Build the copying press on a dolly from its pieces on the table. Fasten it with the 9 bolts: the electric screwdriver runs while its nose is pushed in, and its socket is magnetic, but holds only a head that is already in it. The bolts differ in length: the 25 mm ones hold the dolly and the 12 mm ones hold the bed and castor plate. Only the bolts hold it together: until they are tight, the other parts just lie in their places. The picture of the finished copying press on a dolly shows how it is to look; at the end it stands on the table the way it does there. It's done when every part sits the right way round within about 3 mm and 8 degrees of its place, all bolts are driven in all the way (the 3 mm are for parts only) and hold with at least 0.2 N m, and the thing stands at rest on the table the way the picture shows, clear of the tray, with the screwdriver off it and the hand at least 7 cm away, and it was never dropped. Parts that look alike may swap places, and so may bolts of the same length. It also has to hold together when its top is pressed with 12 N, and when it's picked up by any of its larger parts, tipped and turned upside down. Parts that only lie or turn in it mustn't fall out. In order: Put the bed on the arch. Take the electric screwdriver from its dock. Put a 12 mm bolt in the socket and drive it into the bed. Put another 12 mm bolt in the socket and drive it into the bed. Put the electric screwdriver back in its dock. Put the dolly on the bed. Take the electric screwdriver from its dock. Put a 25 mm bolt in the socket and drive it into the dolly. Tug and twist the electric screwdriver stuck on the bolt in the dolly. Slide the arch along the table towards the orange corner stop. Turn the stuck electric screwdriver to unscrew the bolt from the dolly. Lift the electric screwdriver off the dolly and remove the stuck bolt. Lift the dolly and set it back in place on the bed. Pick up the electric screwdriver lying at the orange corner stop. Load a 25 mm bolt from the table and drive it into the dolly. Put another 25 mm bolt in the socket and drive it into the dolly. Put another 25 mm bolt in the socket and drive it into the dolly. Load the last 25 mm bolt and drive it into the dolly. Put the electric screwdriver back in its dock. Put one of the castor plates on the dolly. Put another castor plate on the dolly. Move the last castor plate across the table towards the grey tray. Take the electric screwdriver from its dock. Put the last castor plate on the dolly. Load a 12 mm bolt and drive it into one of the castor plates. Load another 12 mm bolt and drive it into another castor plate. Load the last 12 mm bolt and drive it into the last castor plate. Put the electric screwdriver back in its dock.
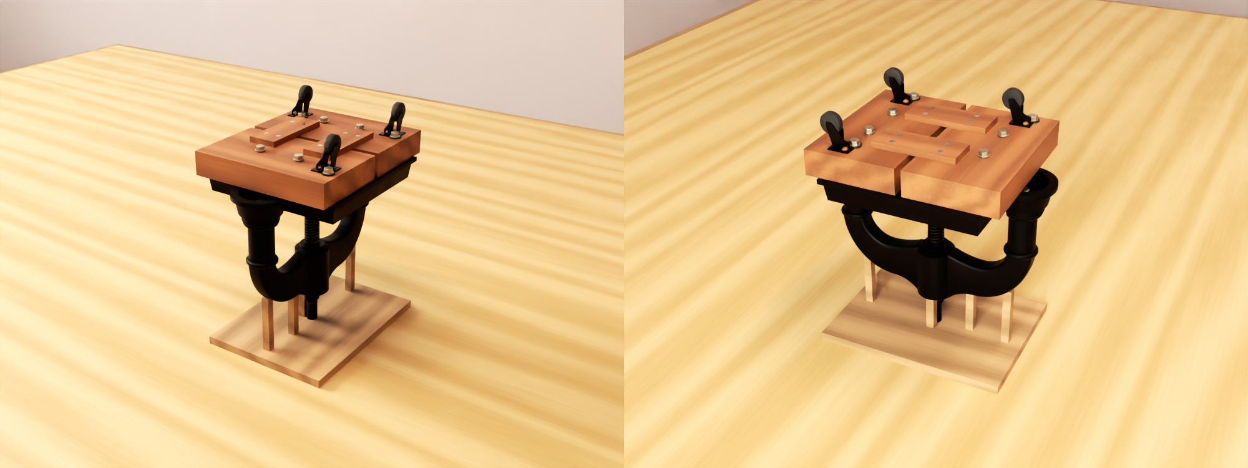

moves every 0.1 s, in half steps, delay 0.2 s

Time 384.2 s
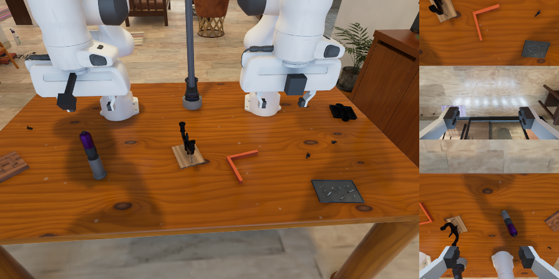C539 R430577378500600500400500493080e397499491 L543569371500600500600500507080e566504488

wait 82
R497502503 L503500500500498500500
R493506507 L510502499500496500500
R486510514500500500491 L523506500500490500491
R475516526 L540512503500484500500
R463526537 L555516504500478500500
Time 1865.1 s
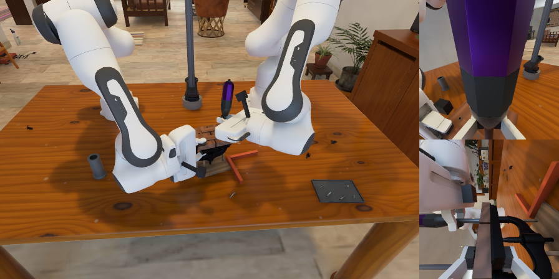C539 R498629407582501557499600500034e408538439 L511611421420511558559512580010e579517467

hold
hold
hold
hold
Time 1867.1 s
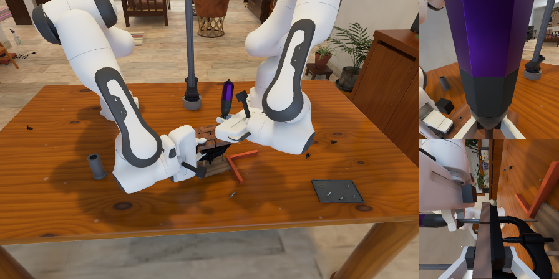C539 R498629407582501557499600500034e408538439 L511611421419511558559512580010e579517467

hold
hold
hold
hold
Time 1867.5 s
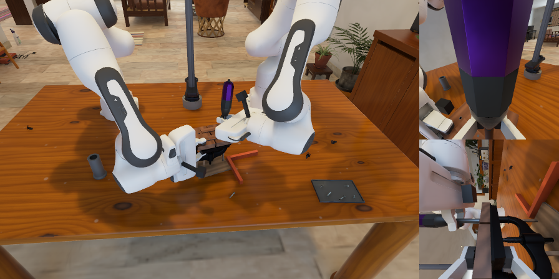C539 R498629407582501557499600500034e408538439 L511611421420511558559512580010e579517467

hold
hold
hold
hold
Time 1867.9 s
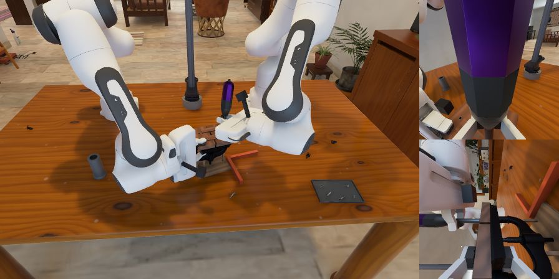C539 R498629407582501557499600500034e408538439 L511611421420511558559512579010e579517467

hold
hold
hold
hold
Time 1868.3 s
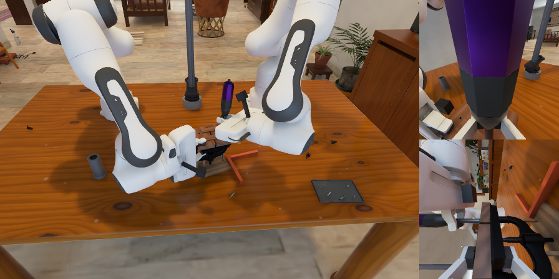C539 R498629407582501557499600500034e408538439 L511611421419511558559512580010e579517467

L501504504503498500520
hold
R500500500
hold
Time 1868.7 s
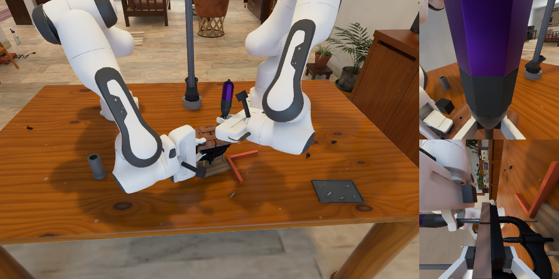C539 R498629407582501557499600500034e408538439 L511611421419511558559512580011e579517467

L500498500500502500500
L501500499500508500500
L504500499500516497500
L504500499500528497500
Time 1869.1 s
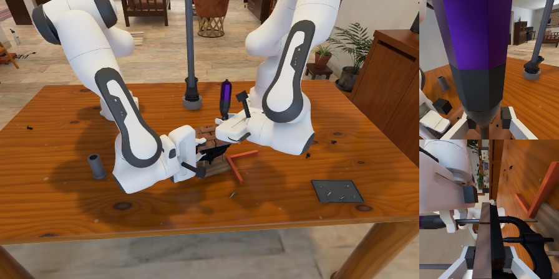C539 R498629406582501557499600500034e408538438 L511611422420510559560511579030e579517467

L506500497501538499500
L506502497501542499500
L507502496499542499500
L504500499499534499500
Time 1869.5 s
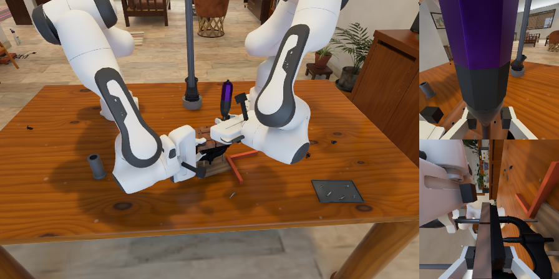C539 R498629406582501557499600500034e408538438 L512611421438512578579510561030e578524460

L504502499501526499500
hold
L500500500501506501470
hold
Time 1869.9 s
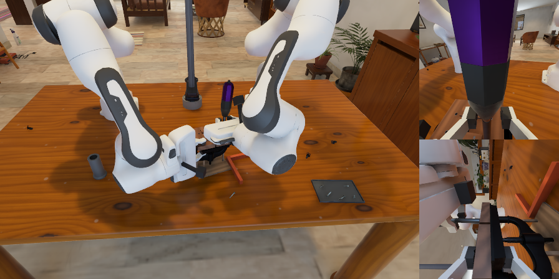C539 R498629407582501557499600500034e408538438 L513611421454512588589509545030e576529455

L500502500500500500500
hold
L501500501
hold
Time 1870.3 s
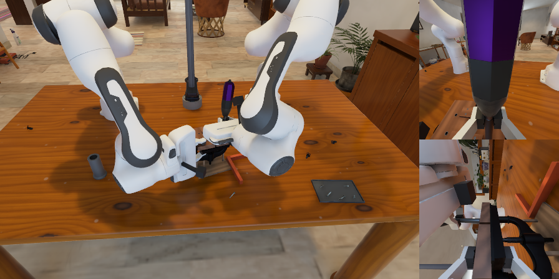C539 R498629407582501557499600500034e408538439 L513611420455512589589509544011e575530454

hold
L500502503501492499500
L500502503501484499500
L500502503501478499500
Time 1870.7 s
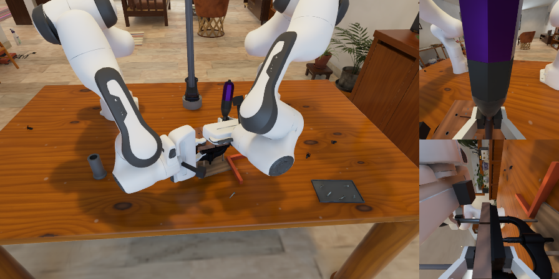C539 R498629406582501557499600500034e408538439 L513611420454512588589510545010e575530454

L499500501501470499500
L499500501503462500500
L500500503501464499500
L500500503501466499500
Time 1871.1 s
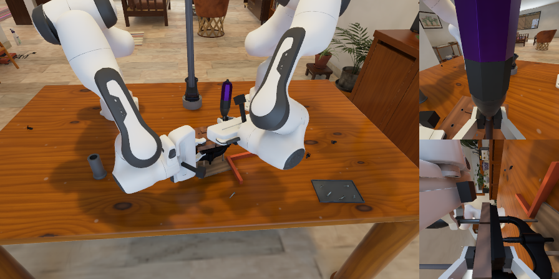C539 R498629406582501557499600500034e408538438 L512611420438512578578510561010e577525458

L499500501501464499500
L499500501501466499500
L499502501503466497500
L499502501503464497500
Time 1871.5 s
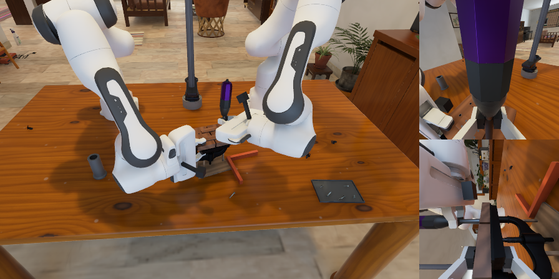C539 R498629406582501557499600500034e408538439 L512611420420511559560510580010e579518465

L499502501501462499500
L499502501503464497500
L499502499503464497500
L499502501503466497500
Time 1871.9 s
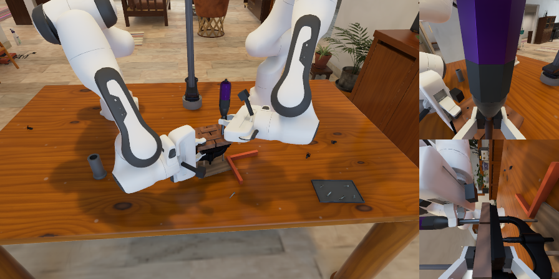C539 R498629406582501557499600500034e408538439 L511611419406512532533511594010e578511475

L499500501503464500500
L500500500503464500500
L500500500503464500500
L499502499503464500500
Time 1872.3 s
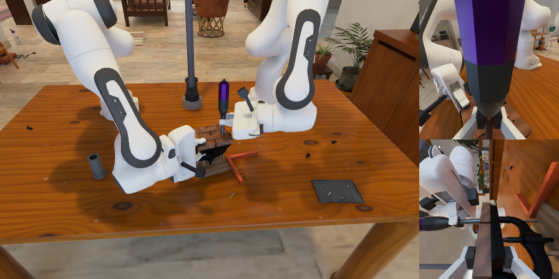C539 R498629406582501557500600500034e408538438 L511611418401512507508510599010e576506482

L497502500503466497500
L497502500504466499500
L500502500503466500500
L500502500503466500500
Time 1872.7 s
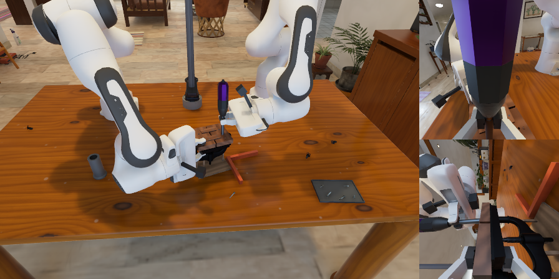C539 R498629406582501557500600499034e408538438 L510611418402512482483510598010e573504488

L499502499503466500500
L500502500503472500500
L500502500501478501500
L501502501501488501500
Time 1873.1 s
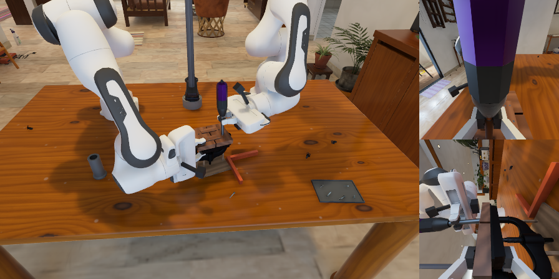C539 R498629406582501557500600500034e408538438 L510611417410512458459510591010e568501495

hold
hold
hold
hold
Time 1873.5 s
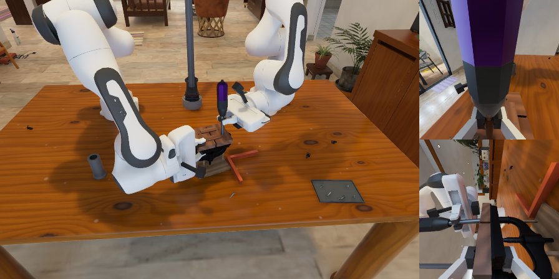C539 R498629406582501557500600500033e408538438 L511611417413511451452510587010e567501498

L499502501501500499500
hold
hold
hold
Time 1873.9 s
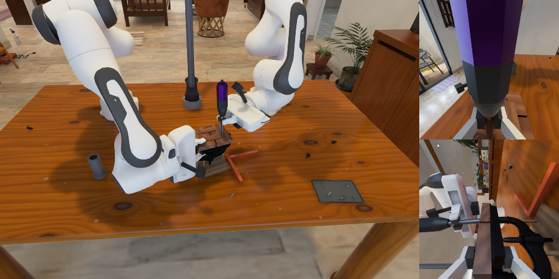C539 R498629406582501557499600499034e408538438 L511611417414512451452510587010e567500498

hold
hold
hold
L500502500
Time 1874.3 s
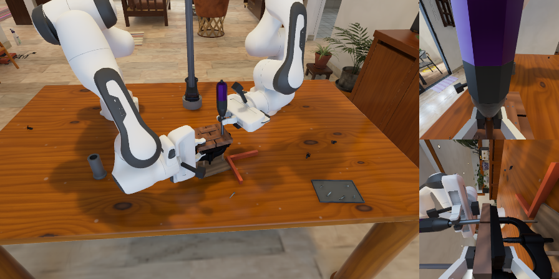C539 R498629406582501557499600500033e408538438 L510611417413512452453509588010e567500498

hold
hold
hold
hold
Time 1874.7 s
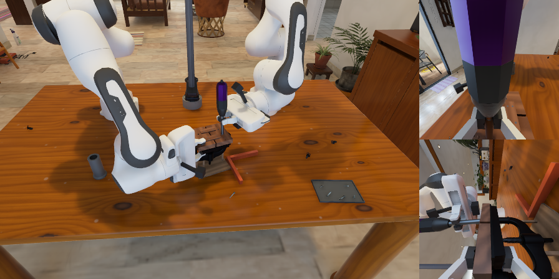C539 R498629406582501557499600499034e408538438 L510611417413512452452510587010e567500498

hold
hold
hold
hold
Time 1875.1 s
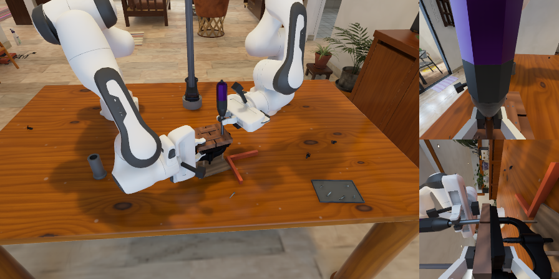C539 R498629406582501557499600500033e408538438 L510611417413512452453509588010e567500498

hold
hold
hold
hold
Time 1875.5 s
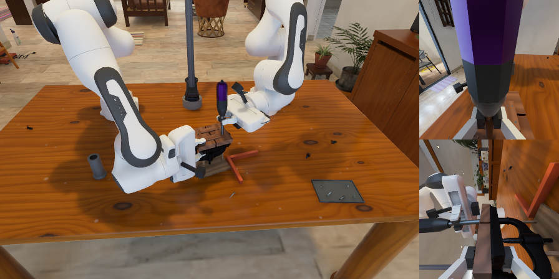C539 R498629406582501557499600499034e408538439 L510611417413512452453509588010e567501498

hold
hold
hold
hold
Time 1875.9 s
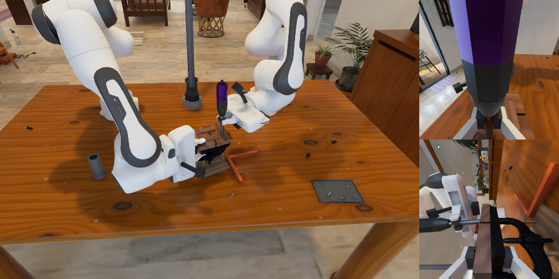C539 R498629406582501557499600500033e408538439 L510611417413512453453509588010e567501498

hold
hold
hold
hold
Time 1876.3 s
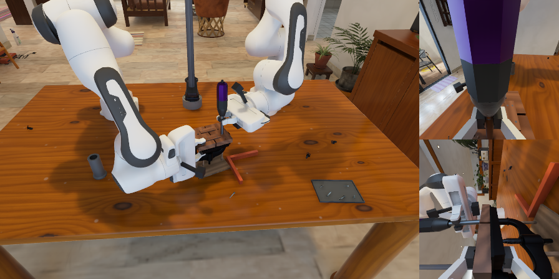C539 R498629406582501557499600500033e408538439 L510611417413512453453508588010e567501498

hold
hold
hold
hold
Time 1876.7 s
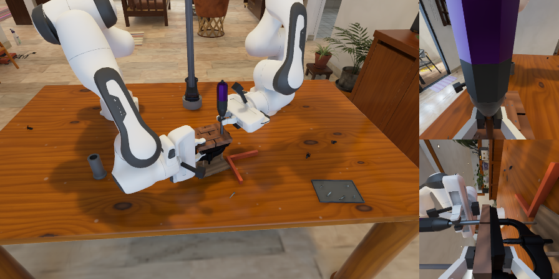C539 R498629406582501557499600500034e408538438 L510611417413512452453508588010e567501498

hold
hold
hold
hold
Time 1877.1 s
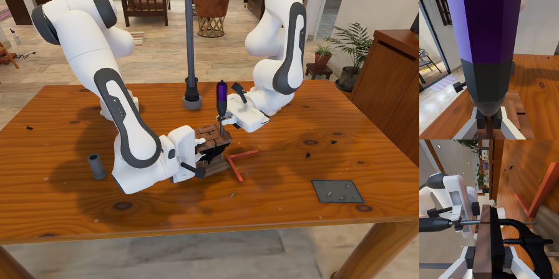C539 R498629406582501557500600500034e408538438 L510611417413512452452508588010e567500498

hold
hold
hold
L503498497497500500520
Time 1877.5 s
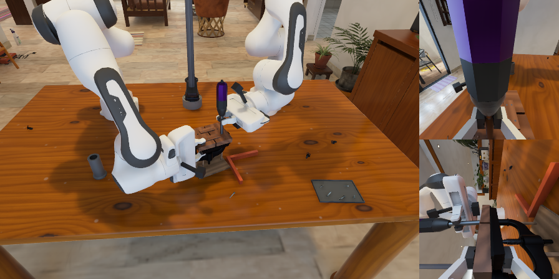C539 R498629406582501557499600499033e408538438 L510611417413512452453508588010e567500498

hold
hold
hold
hold
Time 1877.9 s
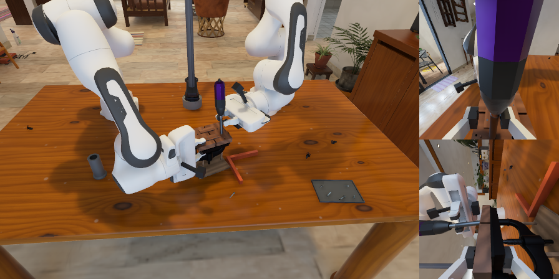C539 R498629406582501558499600500033e408538438 L511611417413512451452509587030e567500498

L499502501501510499500
L499502501503520500500
L499500501503534500500
L497498503503548500500
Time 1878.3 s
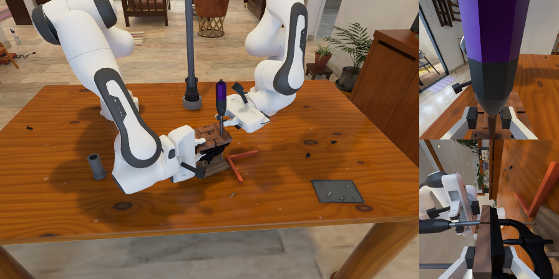C539 R498629406582501557499600500033e408538438 L511611417410513458459508591030e568501496

L499500504504552499500
L500500506504554499500
L499500504504554499500
L500500503504554499500
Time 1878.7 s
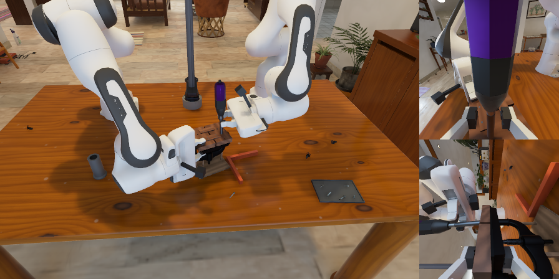C539 R498629406582501557499600500033e408538438 L510611418401514494494506600030e573504487

L500500503504554499500
L501500504504554499500
L501500504503554500500
L500500503503554500500
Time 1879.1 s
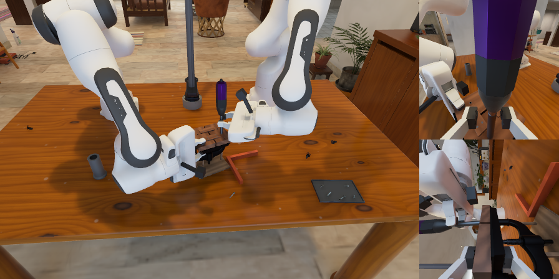C539 R498629406582501557499600500033e408538438 L510611419405515528529503596030e576509478

L500500503503554500500
L500498503503554500500
L500498503503554497500
L501500504503554497500
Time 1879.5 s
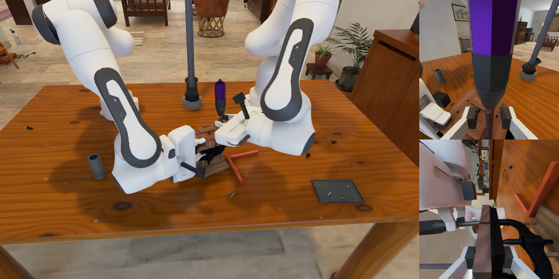C539 R498629406582501557499600500033e408538438 L511611420424514564564500577030e578517466

L500500503503544500500
L500500503503534500500
L499498501501520501500
L497500500501508501470
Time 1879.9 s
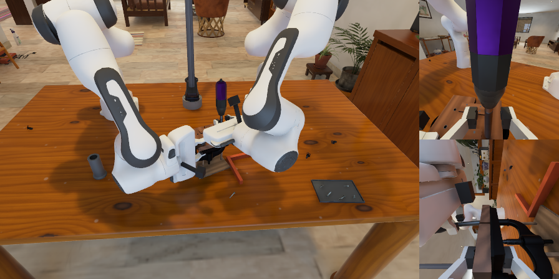C539 R498629406582501557499600500033e408538438 L512611420451514586587498550030e575527457

L500500500
hold
hold
hold
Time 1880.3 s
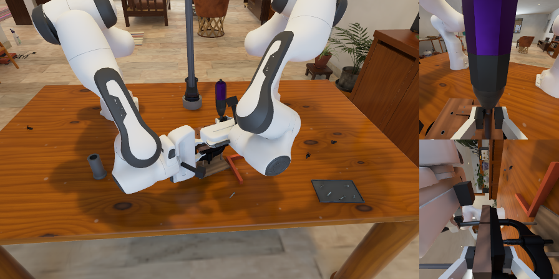C539 R498629406582501557499600500033e408538438 L511611420457514589590498544011e574530454

L499500501500494500500
L499500501501486499500
L497500503503476500500
L494500503501468501500
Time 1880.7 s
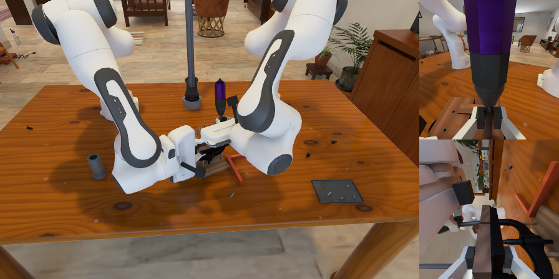C539 R498629406582501557500600500034e408538438 L511611420454515587588498547011e574529455

L494500503501466501500
L496500501503466500500
L496500501503464500500
L496498501500464500500
